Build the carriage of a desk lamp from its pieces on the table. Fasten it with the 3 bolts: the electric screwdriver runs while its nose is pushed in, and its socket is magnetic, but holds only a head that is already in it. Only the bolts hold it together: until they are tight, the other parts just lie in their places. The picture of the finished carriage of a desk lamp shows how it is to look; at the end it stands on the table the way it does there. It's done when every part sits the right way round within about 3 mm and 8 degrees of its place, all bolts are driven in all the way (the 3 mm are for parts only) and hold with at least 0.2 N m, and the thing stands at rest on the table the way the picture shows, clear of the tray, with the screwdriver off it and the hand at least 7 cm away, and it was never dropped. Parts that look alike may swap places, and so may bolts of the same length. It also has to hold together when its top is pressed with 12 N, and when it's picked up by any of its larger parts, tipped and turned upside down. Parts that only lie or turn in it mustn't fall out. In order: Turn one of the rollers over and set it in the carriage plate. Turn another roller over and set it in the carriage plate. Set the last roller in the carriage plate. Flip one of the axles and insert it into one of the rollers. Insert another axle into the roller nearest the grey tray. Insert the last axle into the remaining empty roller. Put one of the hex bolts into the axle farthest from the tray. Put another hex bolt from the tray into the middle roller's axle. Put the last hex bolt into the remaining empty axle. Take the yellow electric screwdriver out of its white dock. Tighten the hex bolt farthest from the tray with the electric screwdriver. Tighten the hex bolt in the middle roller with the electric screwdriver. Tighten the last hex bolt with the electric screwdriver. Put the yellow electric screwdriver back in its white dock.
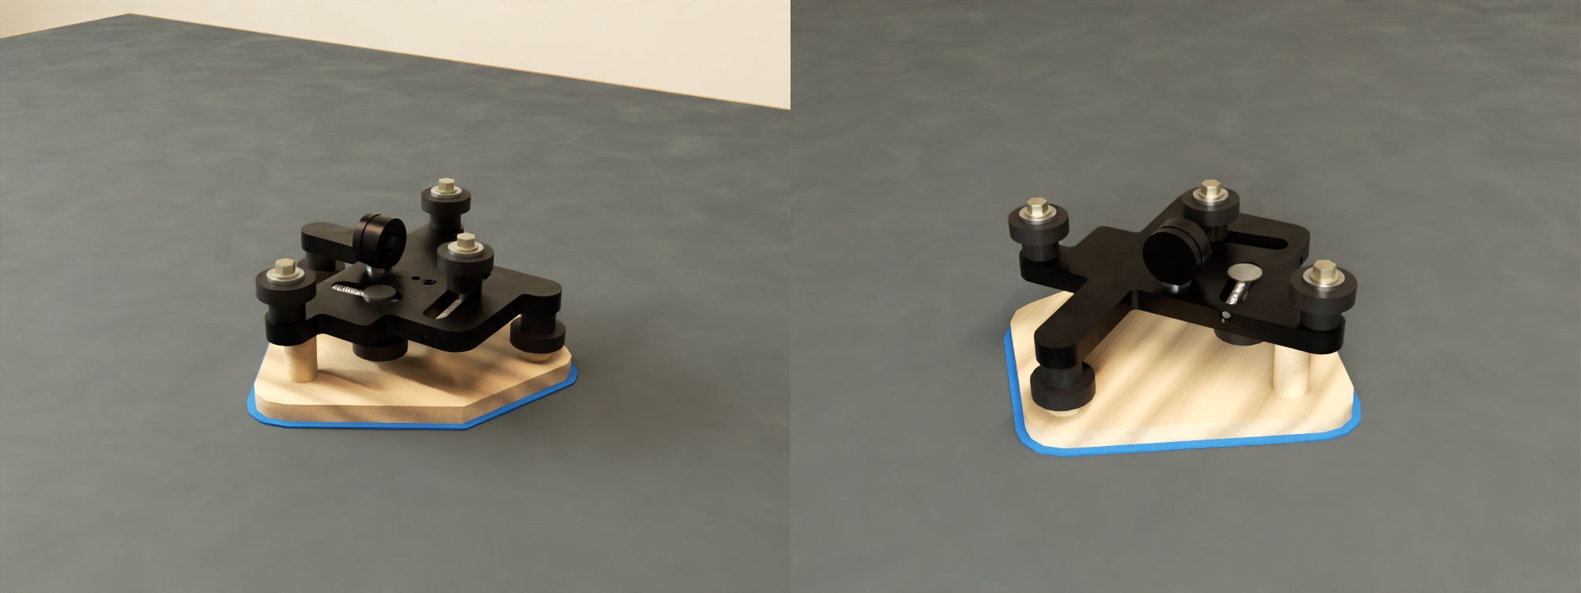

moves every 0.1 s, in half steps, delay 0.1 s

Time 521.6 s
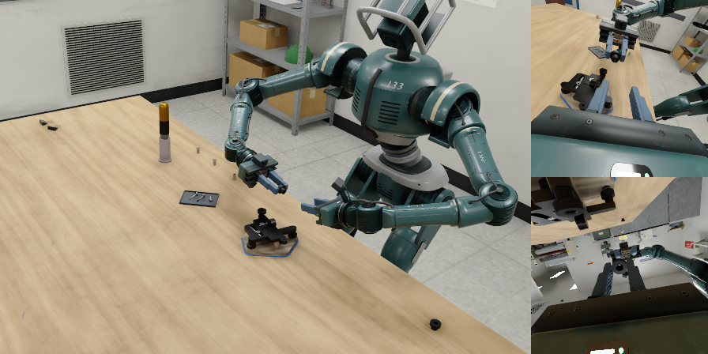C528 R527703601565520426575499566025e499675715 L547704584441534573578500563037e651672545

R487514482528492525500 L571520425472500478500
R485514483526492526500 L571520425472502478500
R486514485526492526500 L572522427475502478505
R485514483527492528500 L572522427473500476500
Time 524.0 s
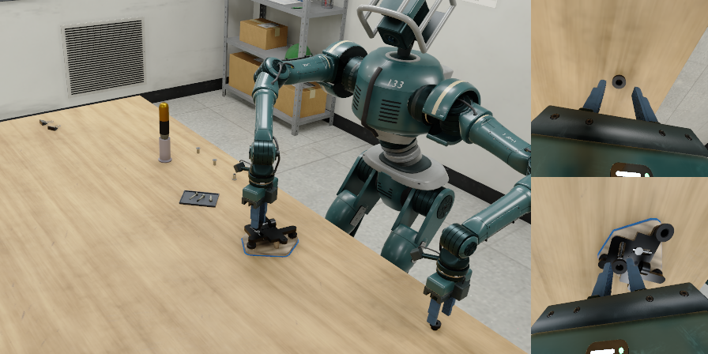C528 R511722584500600500552500586025e515638654 L619730509501600500577500564046e678652549

hold
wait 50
R499502498
R499504498
R500508500
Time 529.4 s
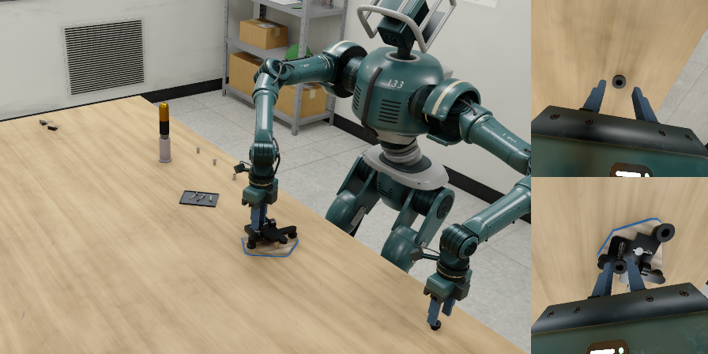C528 R511722584500600500552500586025e515638653 L619730508500600500577500564046e678652549

R498508501
R498508501
R500506500
R500506500
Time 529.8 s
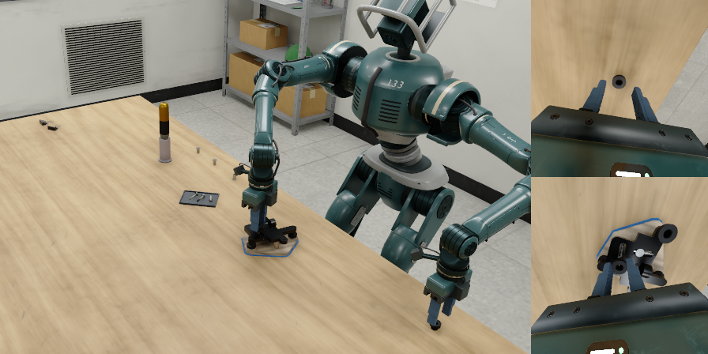C528 R511724584500600500552500586025e515639653 L619730508500600500577500564046e678652549

R500506500
R500506500
R500500500
hold
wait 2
